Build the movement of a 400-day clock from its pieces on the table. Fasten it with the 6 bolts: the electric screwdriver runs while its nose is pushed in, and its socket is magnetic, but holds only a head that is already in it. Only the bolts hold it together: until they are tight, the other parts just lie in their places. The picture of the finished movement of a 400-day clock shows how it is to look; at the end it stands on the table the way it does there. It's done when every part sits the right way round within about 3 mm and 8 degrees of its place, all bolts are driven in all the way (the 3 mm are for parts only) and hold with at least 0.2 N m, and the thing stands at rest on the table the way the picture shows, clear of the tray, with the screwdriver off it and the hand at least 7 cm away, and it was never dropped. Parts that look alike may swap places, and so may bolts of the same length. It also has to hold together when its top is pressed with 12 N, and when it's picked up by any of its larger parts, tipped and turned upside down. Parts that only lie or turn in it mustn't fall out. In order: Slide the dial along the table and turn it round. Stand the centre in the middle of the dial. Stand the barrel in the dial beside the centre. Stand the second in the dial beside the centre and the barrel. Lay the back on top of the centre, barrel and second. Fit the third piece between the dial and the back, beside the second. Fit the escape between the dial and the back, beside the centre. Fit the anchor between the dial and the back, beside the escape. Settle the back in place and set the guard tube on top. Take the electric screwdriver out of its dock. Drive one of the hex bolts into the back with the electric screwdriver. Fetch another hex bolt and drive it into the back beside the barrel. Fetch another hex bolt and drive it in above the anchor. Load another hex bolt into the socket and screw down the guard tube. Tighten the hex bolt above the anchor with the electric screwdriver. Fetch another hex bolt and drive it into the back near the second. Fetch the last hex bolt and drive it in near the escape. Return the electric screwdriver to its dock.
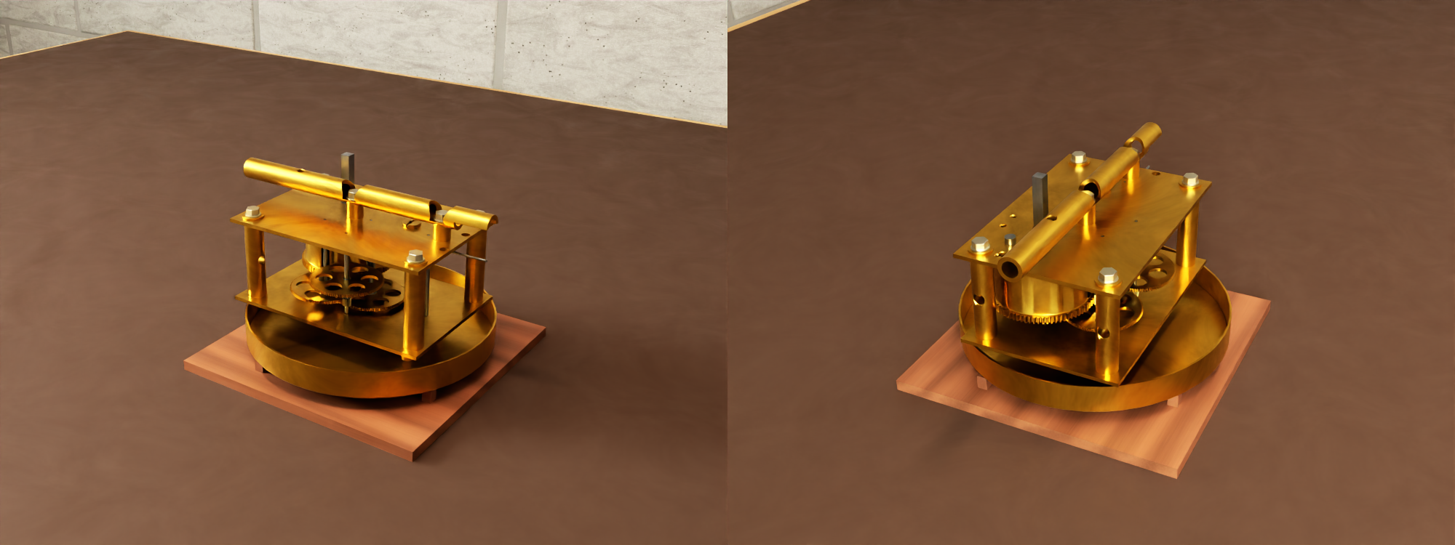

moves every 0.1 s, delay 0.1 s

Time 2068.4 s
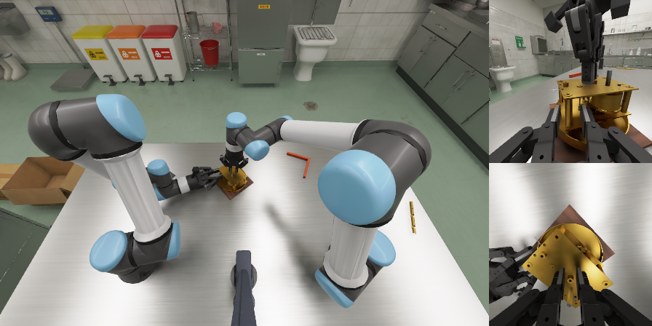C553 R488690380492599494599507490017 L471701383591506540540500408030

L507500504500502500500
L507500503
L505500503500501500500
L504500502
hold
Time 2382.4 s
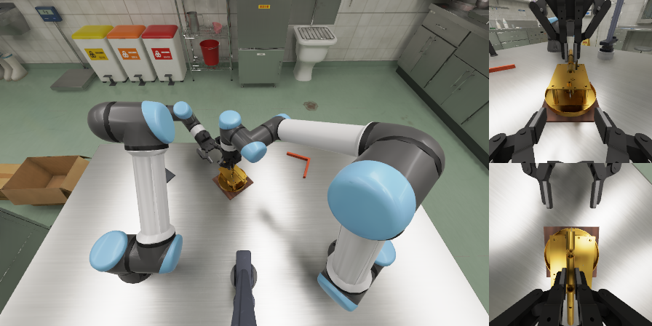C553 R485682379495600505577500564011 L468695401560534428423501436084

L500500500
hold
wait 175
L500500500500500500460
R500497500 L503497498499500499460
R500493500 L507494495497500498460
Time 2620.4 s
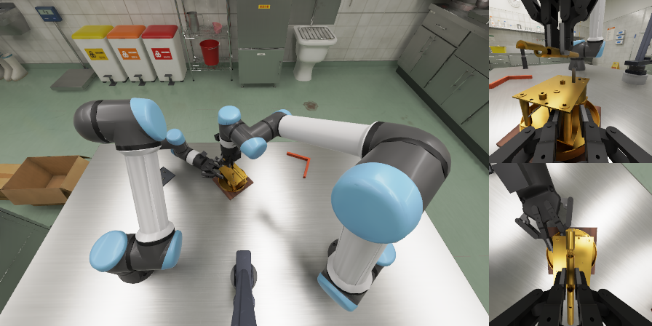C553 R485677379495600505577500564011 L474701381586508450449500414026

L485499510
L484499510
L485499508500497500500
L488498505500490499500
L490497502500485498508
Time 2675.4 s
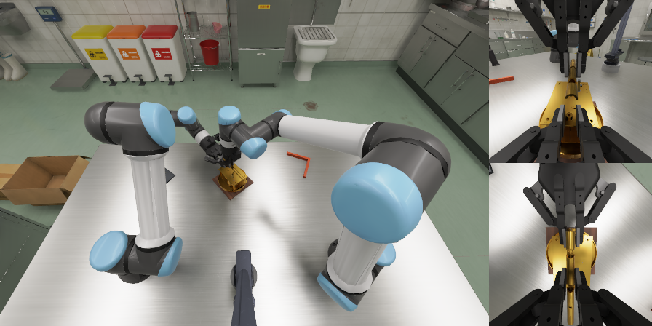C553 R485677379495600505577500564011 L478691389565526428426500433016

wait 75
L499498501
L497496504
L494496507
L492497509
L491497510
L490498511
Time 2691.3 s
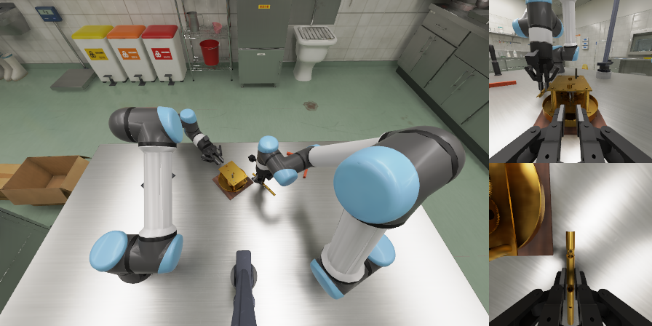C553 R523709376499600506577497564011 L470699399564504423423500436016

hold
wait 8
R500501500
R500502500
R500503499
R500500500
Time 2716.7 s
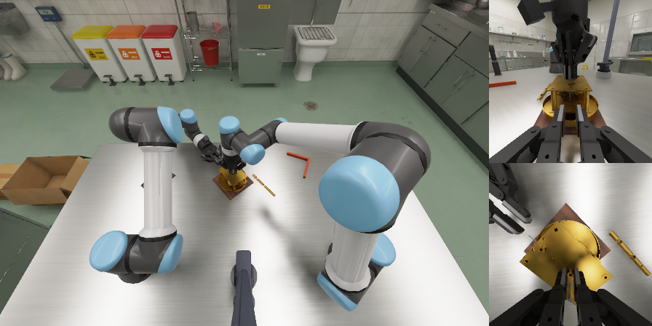C553 R488690377500600499599500490008 L470699399564504423423500436016

hold
hold
hold
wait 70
L504498498
L508496495499500500500
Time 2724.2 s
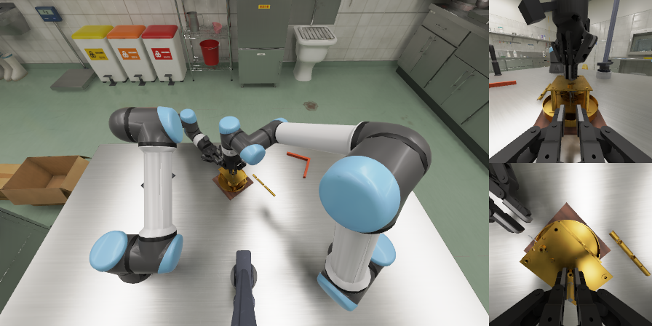C553 R488690377500600499600500490008 L470699399564504423423500436016

L510496493
L510498492
L508499493500500499500
L505500495
L502501497
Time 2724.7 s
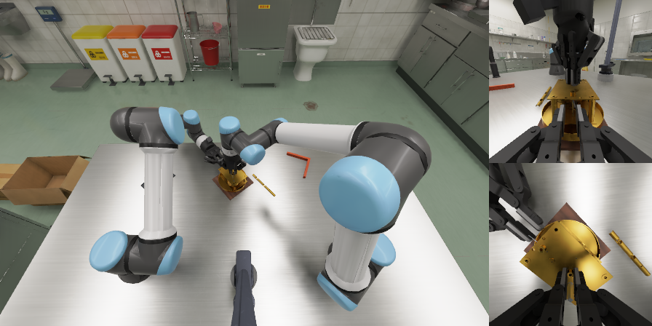C553 R488690377500600499600500490008 L475697395564503423423500436016

hold
hold
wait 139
L501500500
L501500500500501501500
hold
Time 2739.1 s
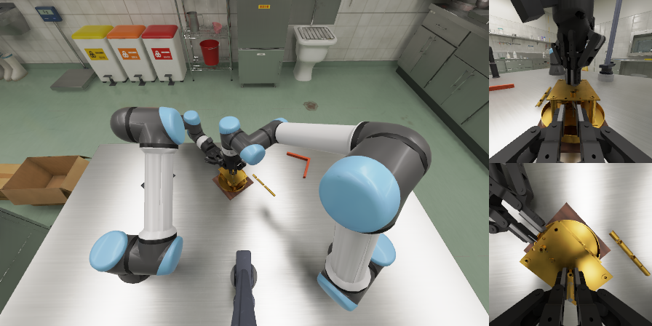C553 R488690377500600499600500490008 L475698395564503423423500436016

L501499501
hold
hold
hold
L501500500
hold
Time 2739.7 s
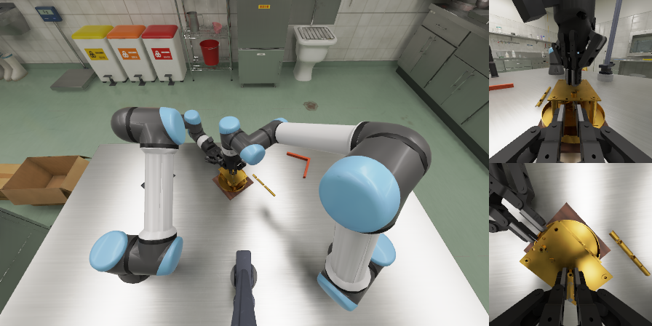C553 R488690377500600499600500490008 L476697395563503423423499437016

L501500501
hold
hold
hold
hold
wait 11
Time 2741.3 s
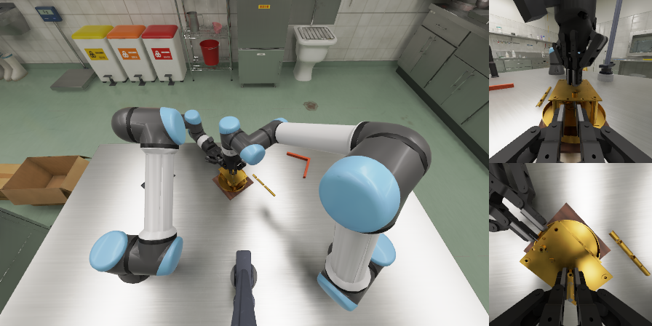C553 R488690377500600499600500490008 L476697395563503423423500437016

hold
hold
hold
hold
hold
hold
hold
hold
hold
L500500499
L498500498
L497500498
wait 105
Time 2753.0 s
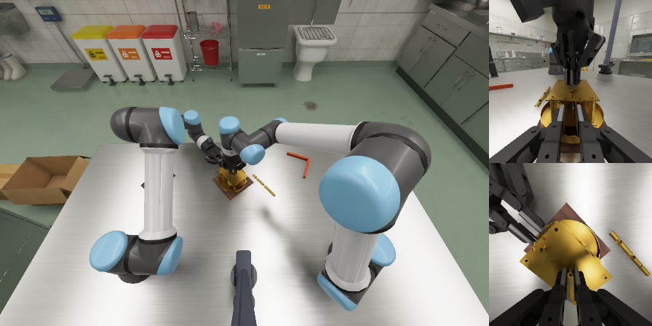C553 R488690377500600499600500490008 L475697394563503423423500437016

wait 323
L497500503
L493501507
L488501509501496500500
L485501507501492500518
L484501501501488501500
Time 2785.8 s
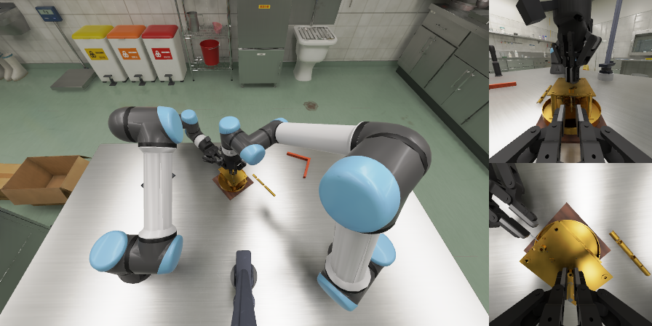C553 R488690377500600499600500490008 L471698397566504425425500434016

L486502493501485501500
L488500490501483501500
L489501489501482501500
L491501487501482501500
L494500486500482501500
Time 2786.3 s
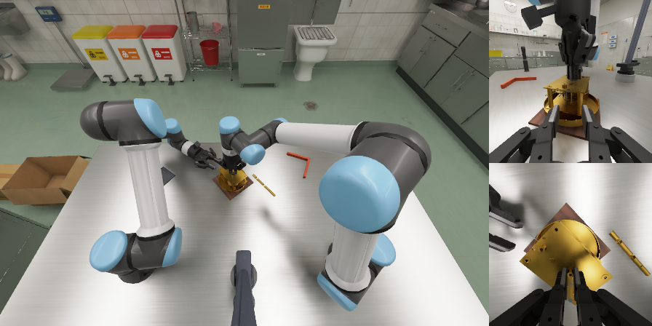C553 R488690377500600499600500490008 L464699393585505448448500415034

L496500486500482501500
L496500487500482501500
L498500490499483500500
L500500493498483500500
L500500495496483500500
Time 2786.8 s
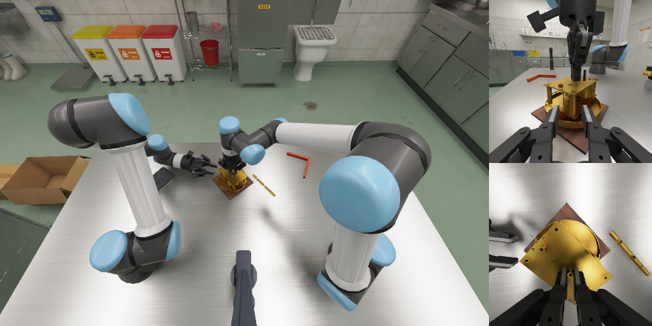C553 R488690377500600499600500490008 L463699387598504479479498402034

L501500496496483500500
L504500498497487500500
L508500499499493500500
L507500499
L503500499
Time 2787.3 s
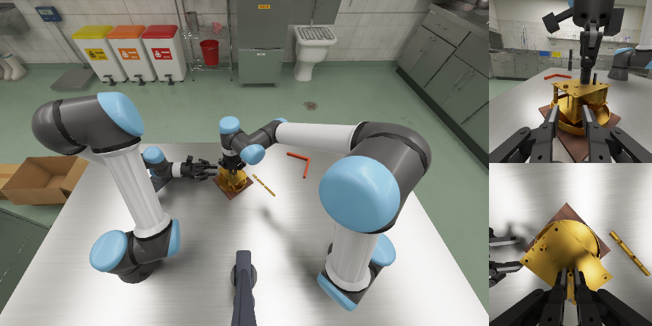C553 R488690377500600499600500490008 L465699385600503500500494400034

hold
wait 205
L501500500
L504500500499500500500
L507501500
L508502500500499500500
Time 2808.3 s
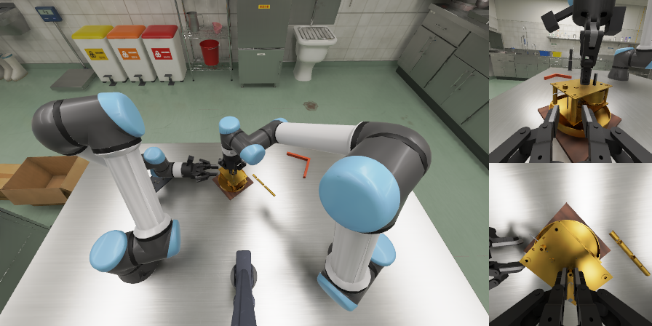C553 R488690377500600499600500490008 L466699385600503500500493400034

L508501500
L509500499
L509500500
L509501500
L509501500
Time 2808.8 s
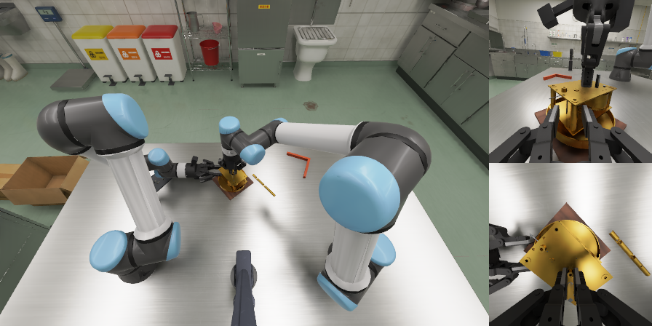C553 R488690377500600499600500490008 L471699385600503501501493400034

L508500501
L506500501
L505500500
L504500500
hold
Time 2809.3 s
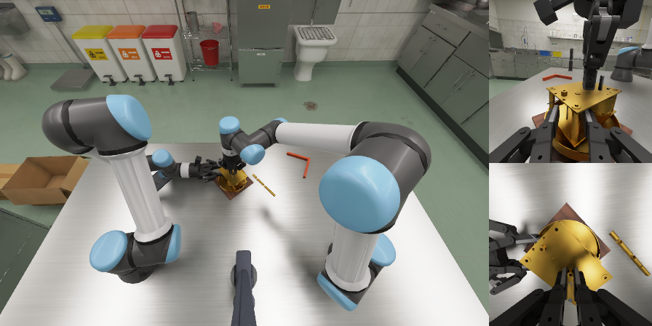C553 R488690377500600499600500490008 L475699385600503501501493400034

hold
L500500500
hold
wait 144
L501500500500500501500
L502500501
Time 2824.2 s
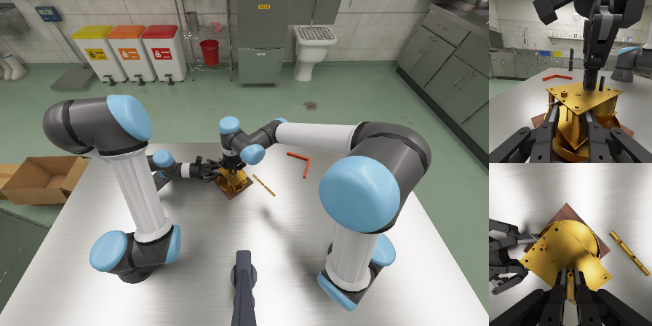C553 R488690377500600499600500490008 L475699385600503501501493400034

L501500501501501501500
L500500501
hold
hold
hold
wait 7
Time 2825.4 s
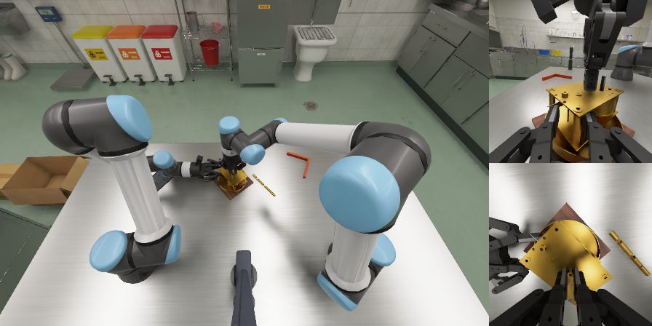C553 R488690377500600499600500491008 L476699386600505500500494400034

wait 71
L501501499499499499500
L501501499498499498500
hold
hold
hold
hold
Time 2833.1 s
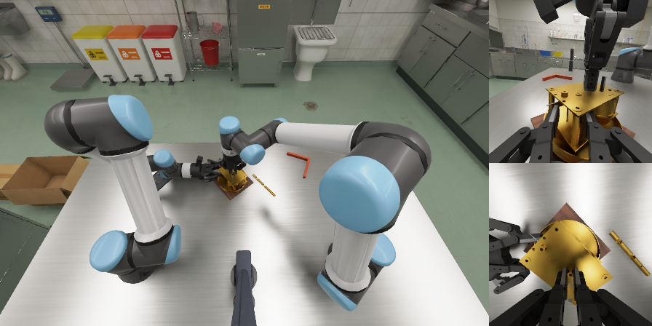C553 R488690377500600499600500490008 L476700385600503501501492400034

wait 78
L501500501
L501500501501501500500
hold
hold
hold
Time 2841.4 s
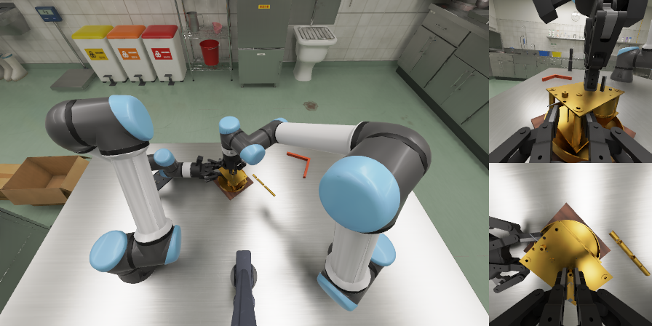C553 R488690377500600499600500490008 L476700386600503500500493400034

hold
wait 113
L501500500
L501499500500500501500
hold
L501500500
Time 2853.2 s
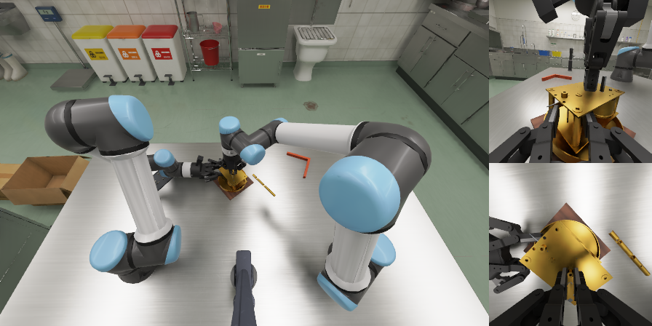C553 R488690377500600499600500490008 L476699386600504500500493400034

hold
hold
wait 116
L500500499500499501500
hold
hold
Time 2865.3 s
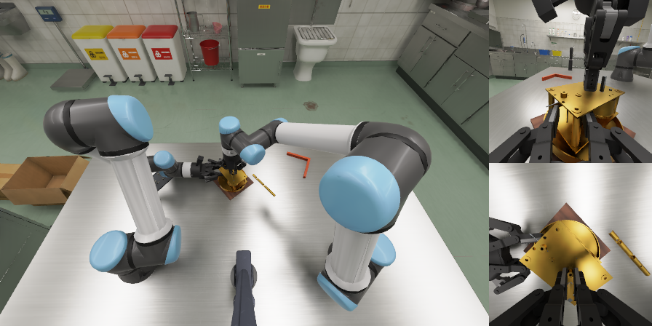C553 R488690377500600499600500490008 L476699385600504501501493400034

hold
hold
hold
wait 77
L501500499499500499500
hold
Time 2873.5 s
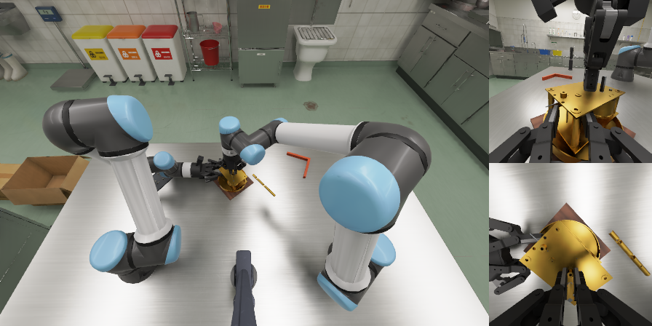C553 R488690377500600499600500490008 L476699385600504501501493400034

L501500500
L501500500
hold
hold
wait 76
L500500500500499501500
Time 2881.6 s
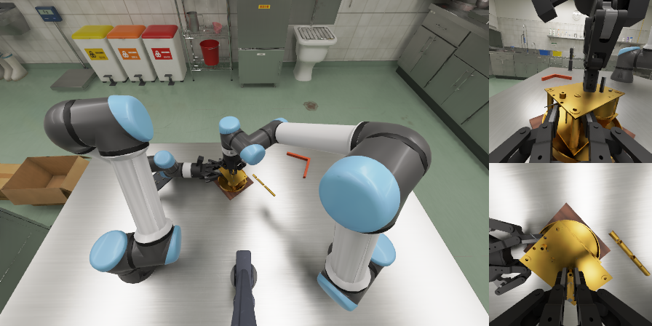C553 R488690377500600499600500490008 L477699385600504501501492400034

hold
hold
L500499500500499500500
hold
hold
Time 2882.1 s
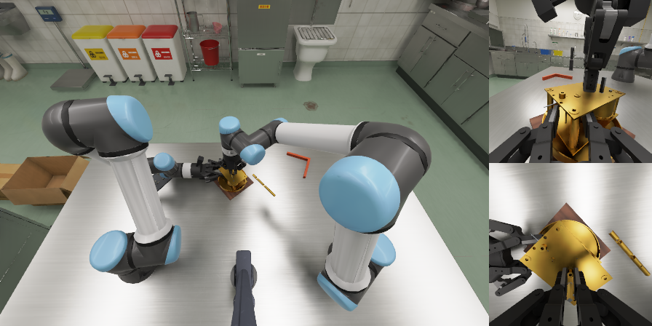C553 R488690377500600499600500490009 L477699385600504502502492400034

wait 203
L499501499
L498501499501501499500
L496500499
L495499499
L495499499
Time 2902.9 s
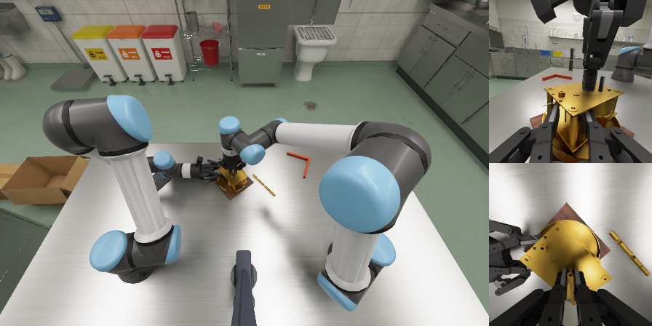C553 R488690377500600499600500490009 L476699385600504502502493400034

L495500500
L495500501
L495500501
L497500500
hold
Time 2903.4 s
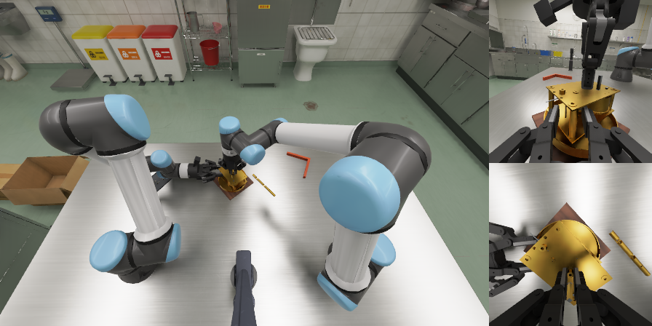C553 R488690377500600499600500491009 L473699385600504501502493400034

hold
hold
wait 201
L499500500
L495500501
L491500501
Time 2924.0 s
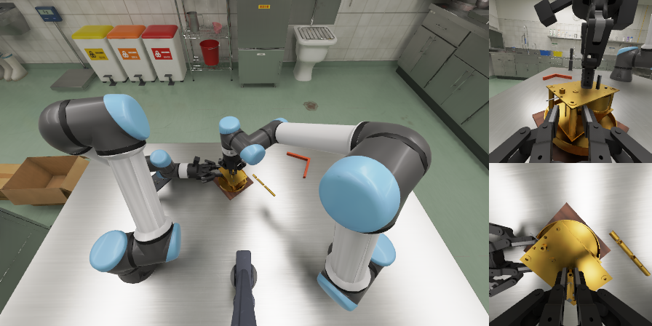C553 R488690377500600499600500491009 L472699384600504501501493400034

L489500501
L488500501
L489500501
L491500500
L495500500
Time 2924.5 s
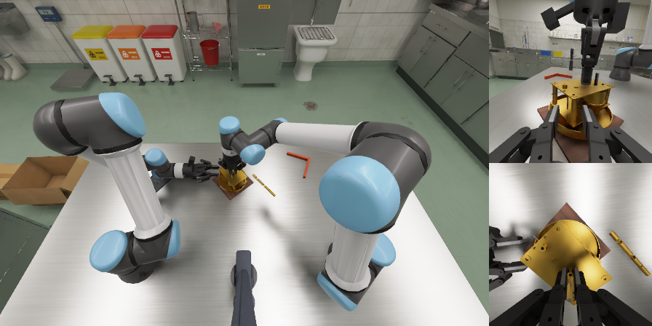C553 R488690377500600499600500491009 L466699385600504502502493400034

hold
hold
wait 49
R500500500500498500500
R500500500500497500500
R500500500500497500500
